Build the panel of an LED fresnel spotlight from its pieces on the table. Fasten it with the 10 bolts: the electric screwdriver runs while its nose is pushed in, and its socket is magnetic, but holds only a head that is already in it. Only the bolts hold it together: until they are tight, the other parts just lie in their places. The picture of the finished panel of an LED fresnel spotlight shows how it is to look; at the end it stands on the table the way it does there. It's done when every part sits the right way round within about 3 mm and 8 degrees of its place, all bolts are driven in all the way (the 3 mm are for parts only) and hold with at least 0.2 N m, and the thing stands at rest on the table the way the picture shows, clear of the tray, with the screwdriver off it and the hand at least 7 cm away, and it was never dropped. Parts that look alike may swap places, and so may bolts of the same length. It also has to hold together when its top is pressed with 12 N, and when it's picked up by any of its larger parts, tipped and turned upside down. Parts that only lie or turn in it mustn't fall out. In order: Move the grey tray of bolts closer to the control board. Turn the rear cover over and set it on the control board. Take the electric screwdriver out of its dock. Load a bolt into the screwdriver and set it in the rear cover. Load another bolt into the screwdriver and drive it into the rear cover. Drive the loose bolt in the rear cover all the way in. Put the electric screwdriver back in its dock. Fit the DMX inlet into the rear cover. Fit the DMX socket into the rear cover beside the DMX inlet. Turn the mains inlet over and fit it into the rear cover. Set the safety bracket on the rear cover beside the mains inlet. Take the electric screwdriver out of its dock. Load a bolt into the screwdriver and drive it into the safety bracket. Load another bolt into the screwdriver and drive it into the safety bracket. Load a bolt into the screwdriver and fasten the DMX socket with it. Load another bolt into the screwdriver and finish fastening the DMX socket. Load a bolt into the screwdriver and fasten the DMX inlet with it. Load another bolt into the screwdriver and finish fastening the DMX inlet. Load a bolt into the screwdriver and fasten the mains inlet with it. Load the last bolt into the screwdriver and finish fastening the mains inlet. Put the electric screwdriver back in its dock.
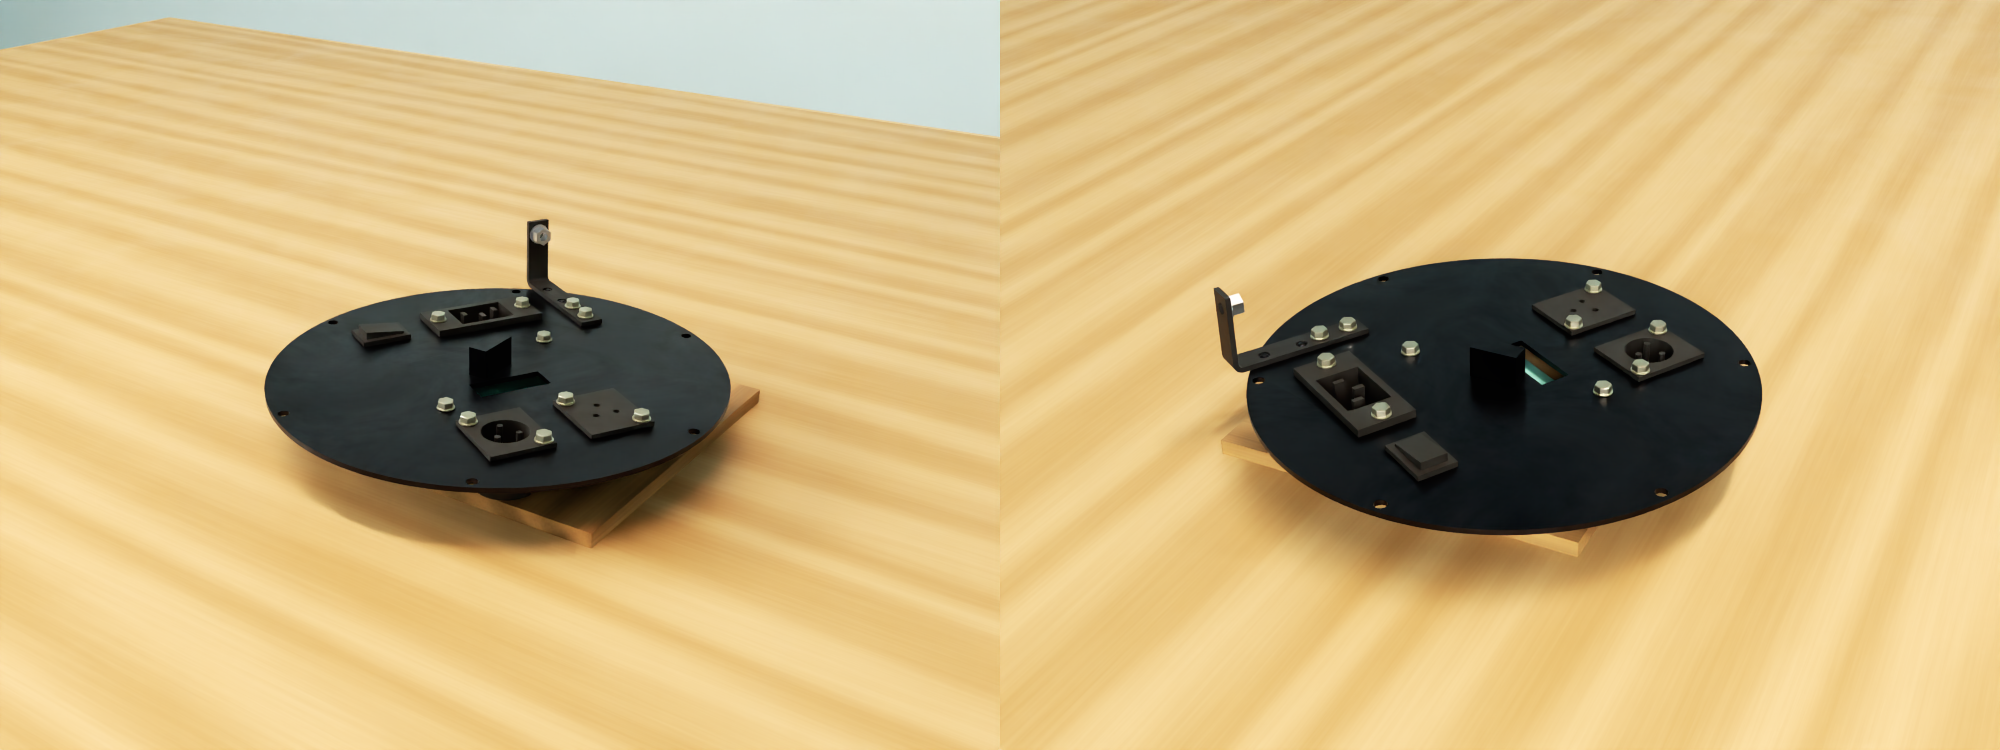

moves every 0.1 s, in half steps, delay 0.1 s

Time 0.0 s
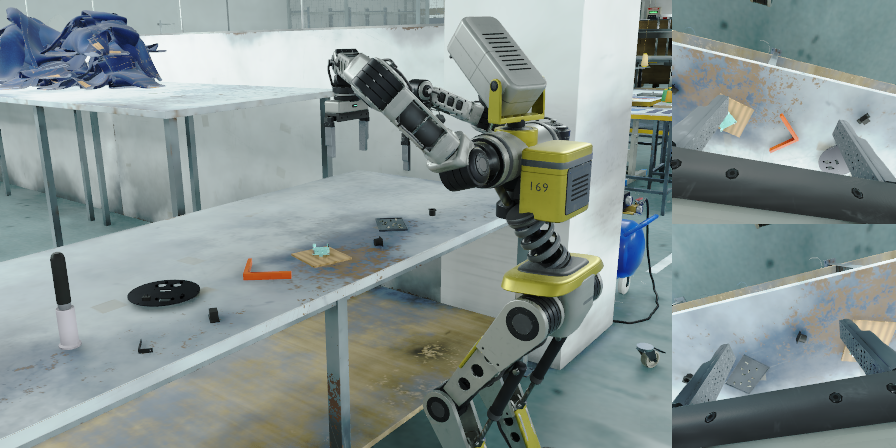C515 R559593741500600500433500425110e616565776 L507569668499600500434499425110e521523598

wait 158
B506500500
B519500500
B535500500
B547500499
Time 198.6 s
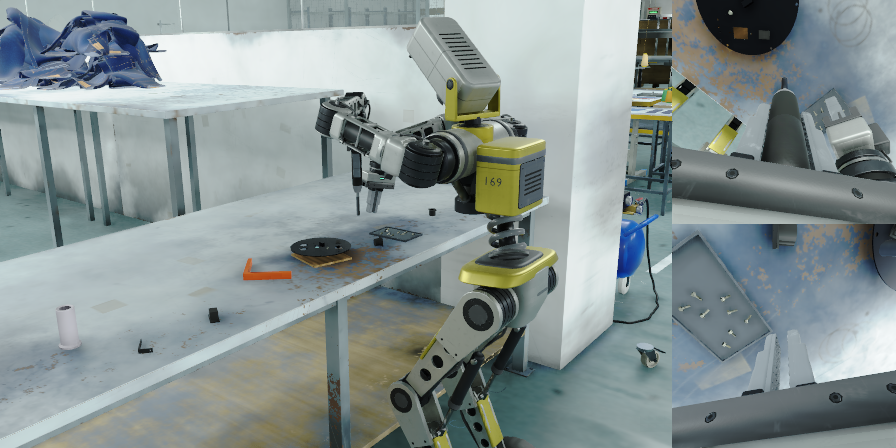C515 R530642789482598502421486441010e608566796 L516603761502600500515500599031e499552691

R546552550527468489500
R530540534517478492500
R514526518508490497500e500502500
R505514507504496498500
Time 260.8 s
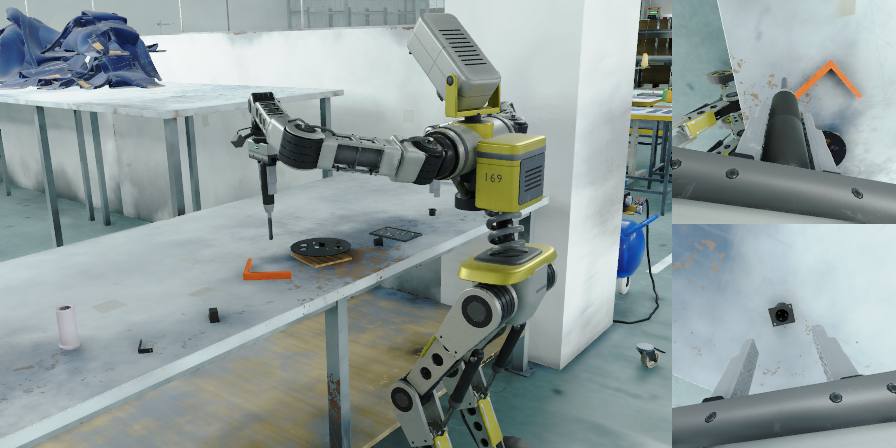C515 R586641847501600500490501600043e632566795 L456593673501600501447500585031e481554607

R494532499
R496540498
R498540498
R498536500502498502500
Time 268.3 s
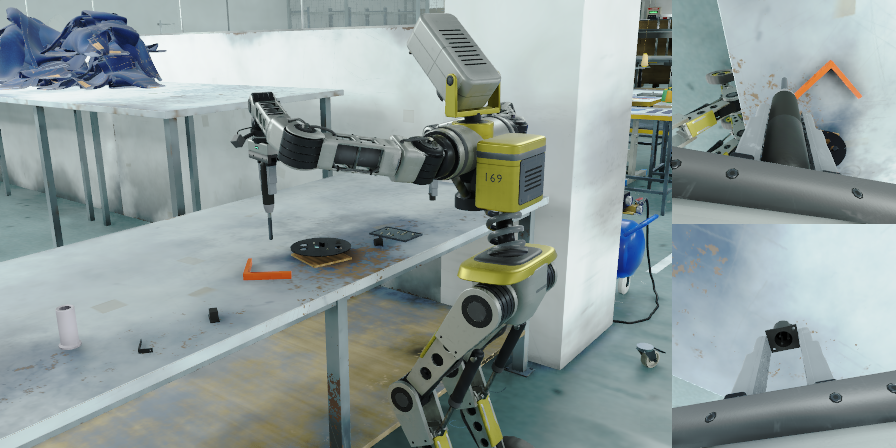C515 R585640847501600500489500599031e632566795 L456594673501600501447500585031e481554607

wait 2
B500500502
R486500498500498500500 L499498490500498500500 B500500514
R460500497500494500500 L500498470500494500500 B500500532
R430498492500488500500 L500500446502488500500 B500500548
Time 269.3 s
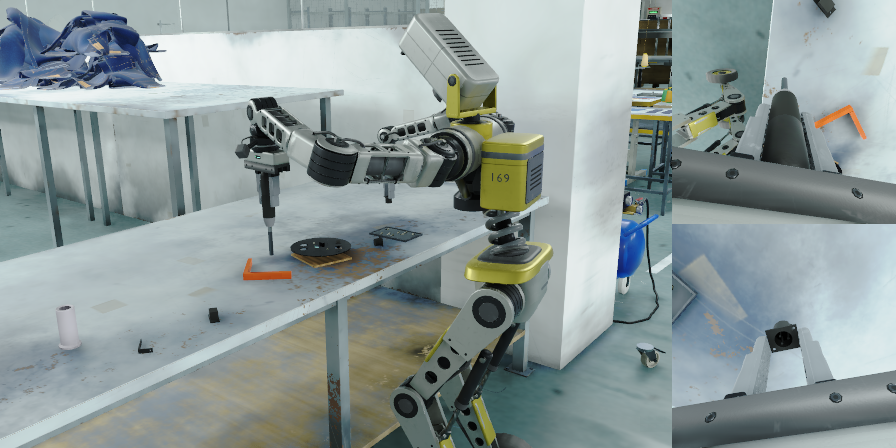C515 R538640838501600500464501593031e595567799 L460594636501600502426499567031e502558578

R564500522500510500500e553490508 L490498551500512500500
R574500525500512502500 L487498559500514500500e469480541
R556500517500510502500e548494504 L491498545500510500500
R529502508 L495500522
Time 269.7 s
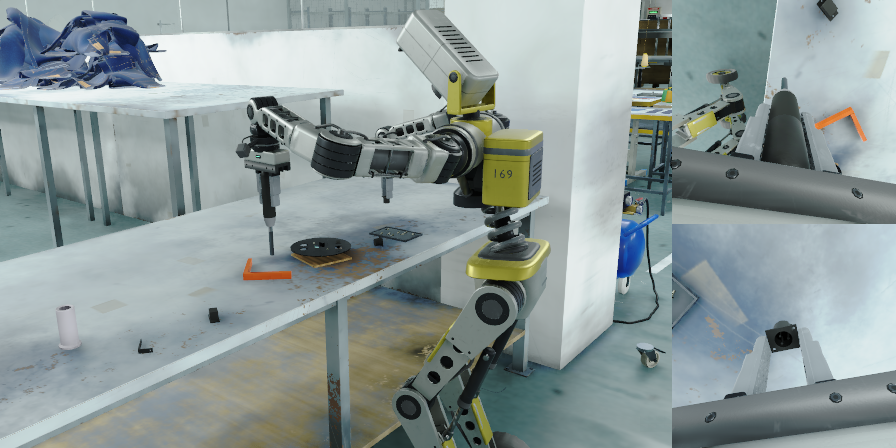C515 R545640840500600500467500594031e602566801 L459593642501600502429499571031e498555583

R508496503 L497496508
R506502501
hold
hold
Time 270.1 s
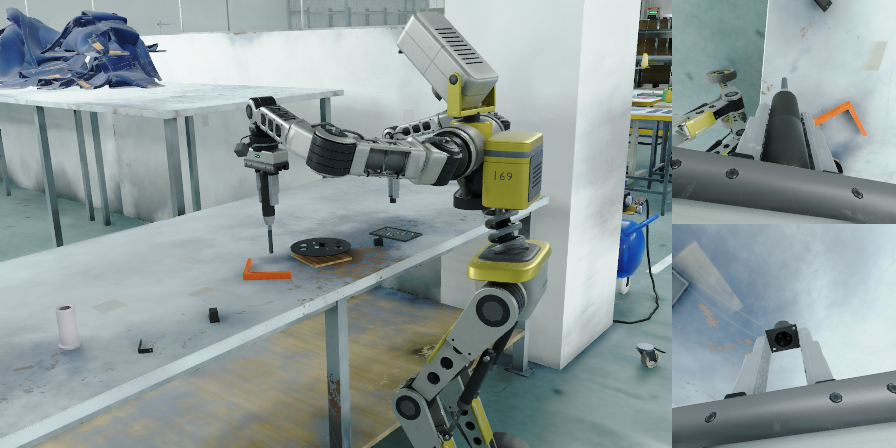C515 R549640841500600500469500595031e605565801 L459594645501600502431499572031e497554585

hold
hold
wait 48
R496500496500504500500
R489498487500508500500
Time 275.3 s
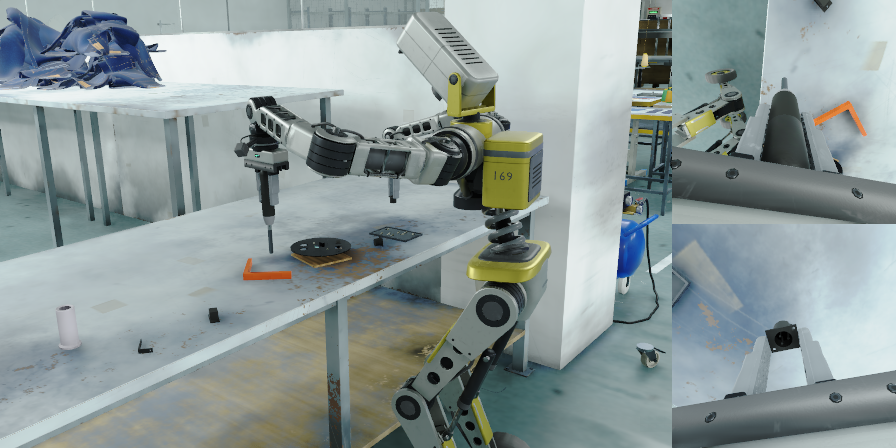C515 R549640841500600500470500595031e605565801 L459594645501600502431499572031e497554585

R475498469500516502500
R461496451498526502500
R449496436496534502500
R440496424496540504500
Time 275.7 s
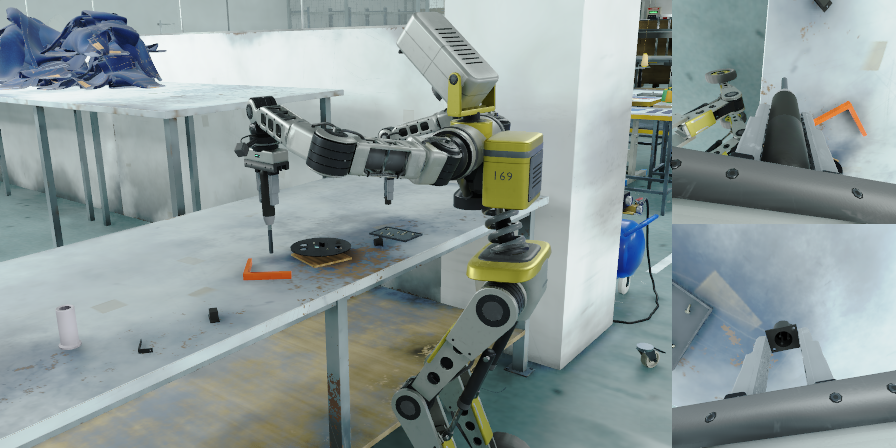C515 R543639833499600499484501599031e605565801 L459594645501600502431499572031e497554585

R435494420496546504500
R435490418496548502500
R437492416496546502500e461484493
R437494416496546502500
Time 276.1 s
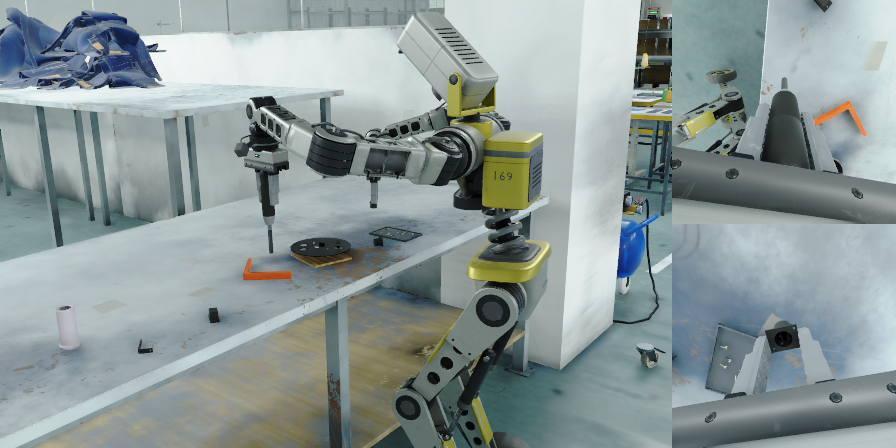C515 R527638813497600497522504597031e596562800 L459594645501600502431499572031e497554585

R437494416494546501500
R439494416494546501500
R441494418494548501500
R437494418494548501500
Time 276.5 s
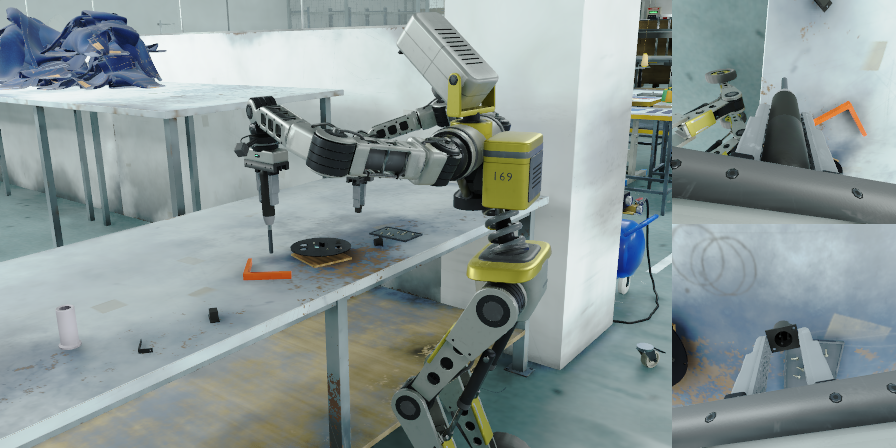C515 R513636795494600494554508584031e586561797 L459594645501600502431499572031e497554585

R433494420494546501500
R431494417494546501500e435490470
R433494416494546501500
R435494416494546501500
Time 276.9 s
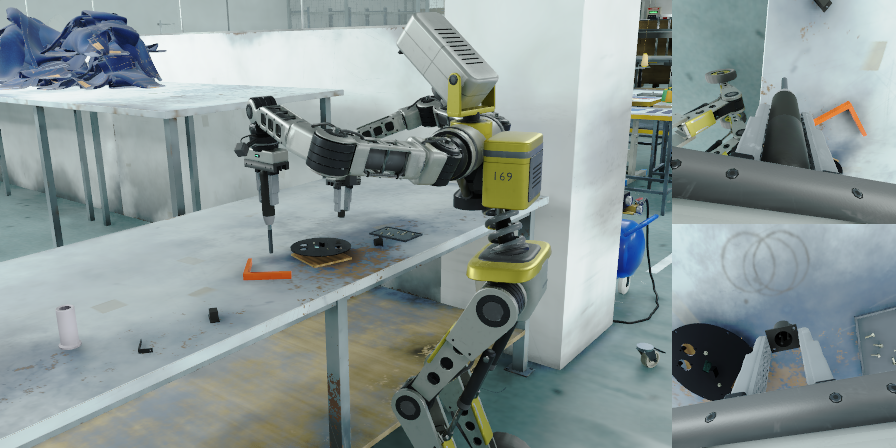C515 R499635777491599493579511560031e572559791 L459594645501600502431499572031e497554585

R435496416492546501500
R433494418492546499500
R433494420492546499500
R437498420492544499500
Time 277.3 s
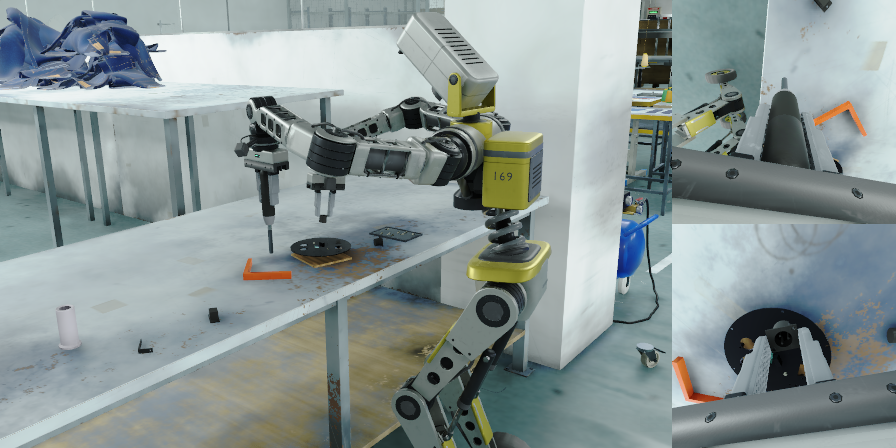C515 R486634761489599491594513532031e561559783 L459594645501600502431499572031e497554585

R446502431492540499500
R456508444494532499500
R468514462496522502500
R482518478498512502500
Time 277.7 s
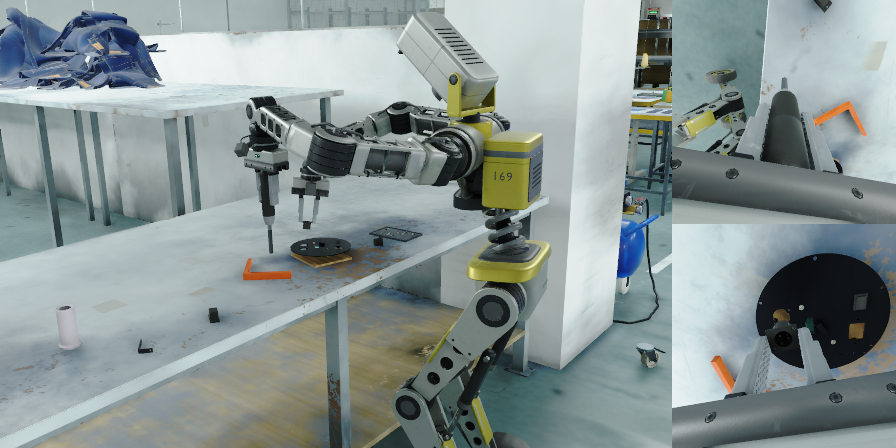C515 R474636746487599489599513504031e548562770 L459594645501600502431499572031e497554585

R495516491500506500500
R498514498500502500500
R500510500
hold
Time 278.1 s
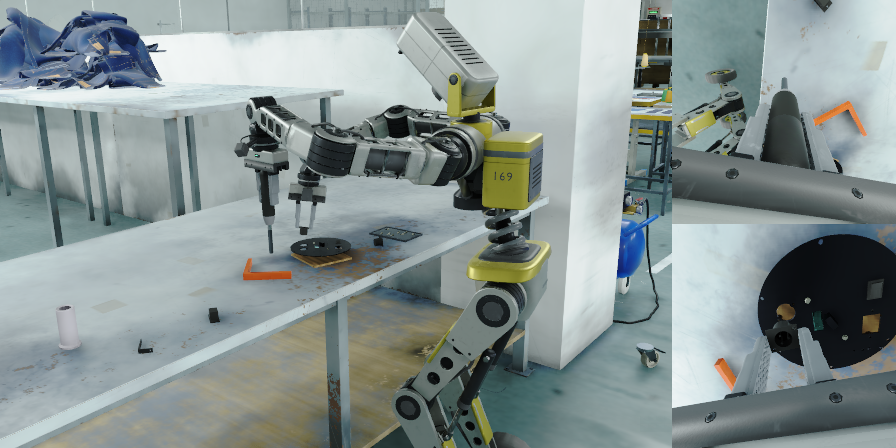C515 R473639745487598489599514501031e547564769 L459594645501600502431499572031e497554585

hold
hold
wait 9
R500504500
R500510502
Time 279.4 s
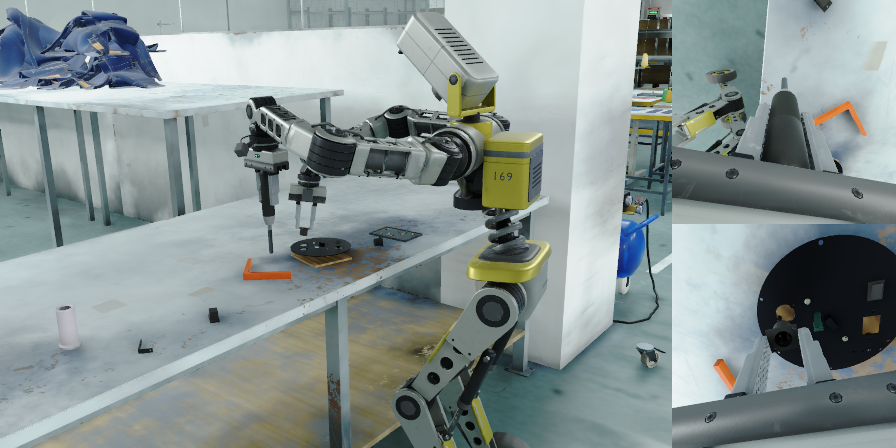C515 R473639745487598489599514501031e547564769 L459594645501600502431499572031e497554585

R500516502500500502500
R498520502
R498520502498500502500
R500520502
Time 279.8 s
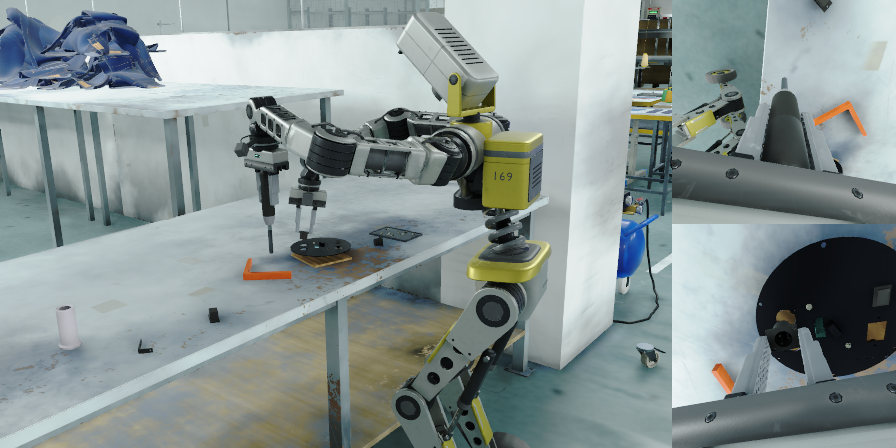C515 R473643745486598488599515501031e547567769 L459594645501600502431499572031e497554585

R500518502
R500516500
R500512500
R500508500
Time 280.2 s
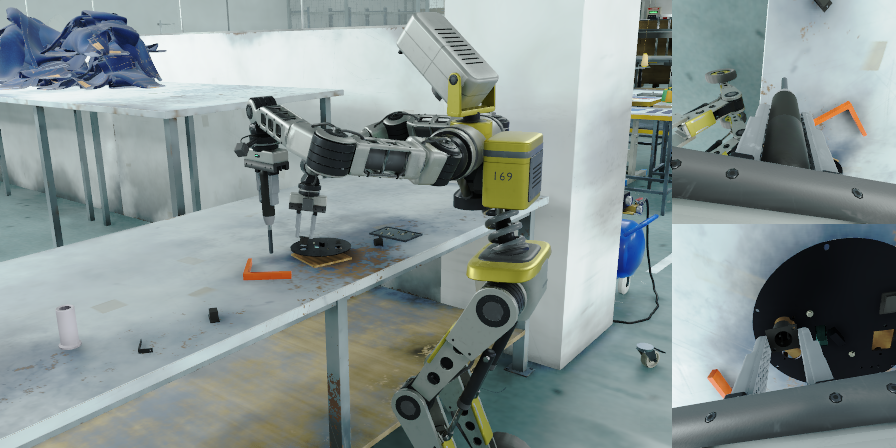C515 R473647745485598488599515501031e547569769 L459594645501600502431499572031e497554585

R500504500
R502504500
R502504502
R504504502
R504504502
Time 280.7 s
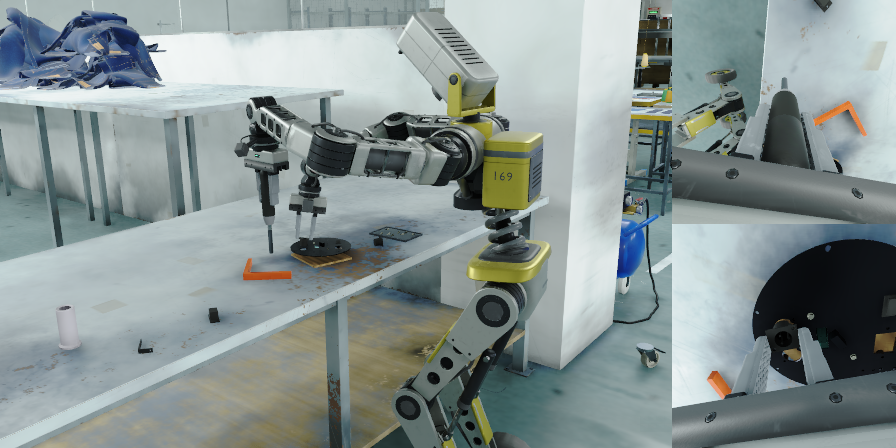C515 R473647746485598488599515501031e547569769 L459594645501600502431499572031e497554585

R504504502
R504504502
R504504502
R502502500502500496500
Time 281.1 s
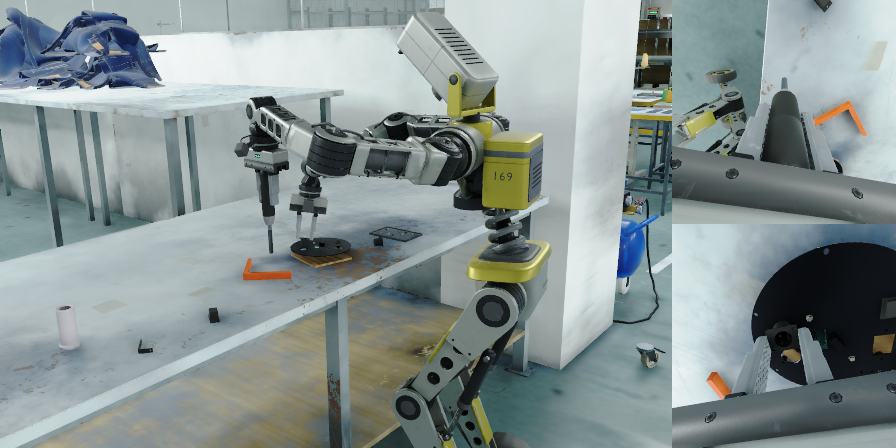C515 R473648746485598488599515501031e547569770 L459594645501600502431499572031e497554585

R502502500507500493500
R502502500507500491500
R502504500507500491500
R500504500507500489500
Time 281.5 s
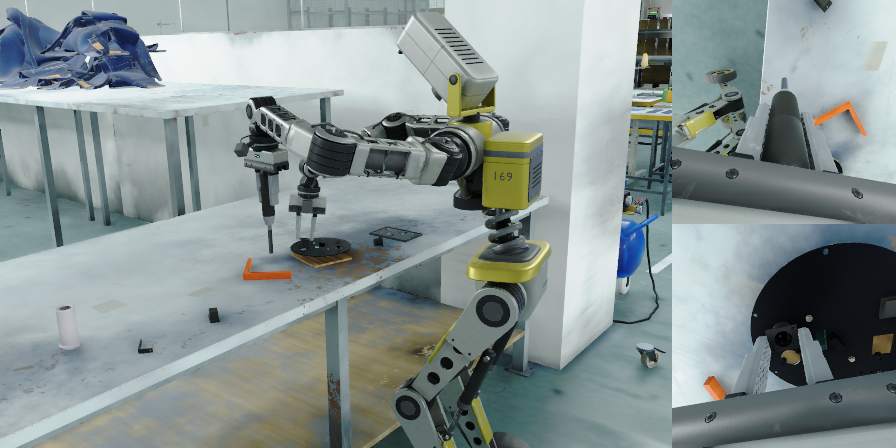C515 R473648746489599491599511501031e546569767 L459594645501600502431499572031e497554585

R500504500509500489500
R500506500509500491500
R500504500507500491500
R500502500505500493500
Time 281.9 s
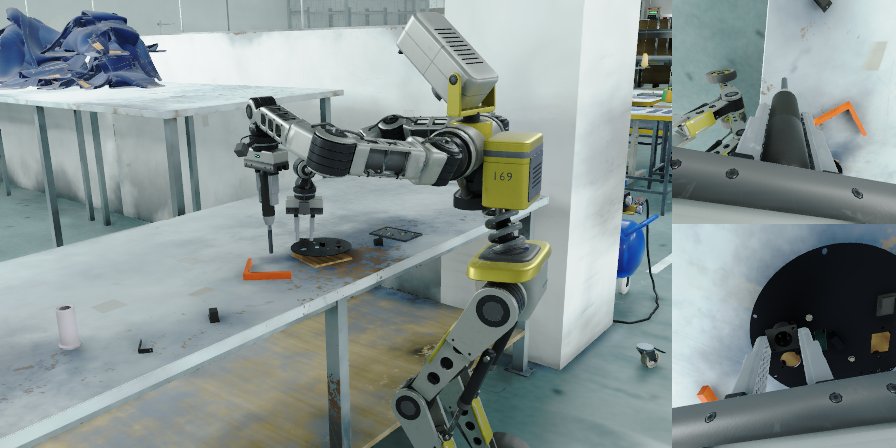C515 R473649746497600498600503502031e541571760 L459594645501600502431499572031e497554585

hold
R498500498502500498500
R498502498
hold
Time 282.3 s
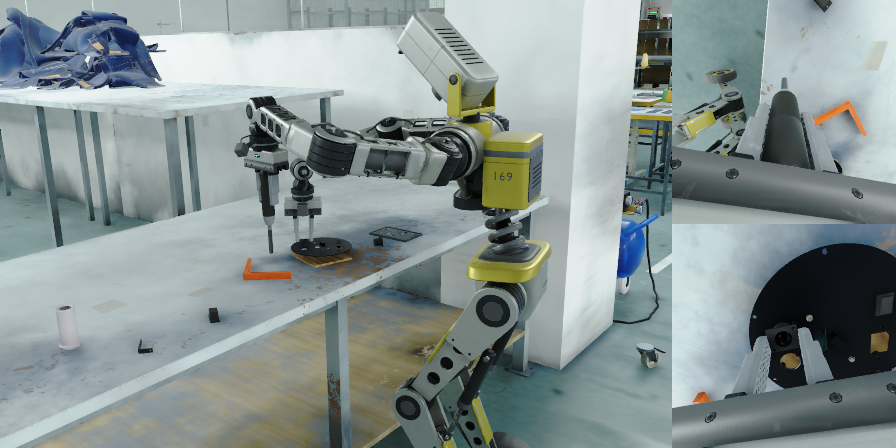C515 R473649746500600500600500501031e540572757 L459594645501600502431499572031e497554585

R498500498
hold
hold
hold
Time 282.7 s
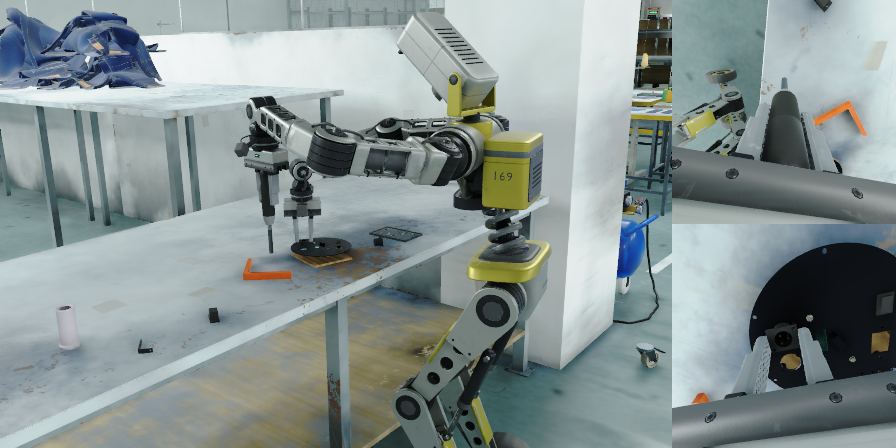C515 R473649746500600501600500501031e540572757 L459594645501600502431499572031e497554585

hold
R500502500
R500506500
R500510500
R500512500
R500512500
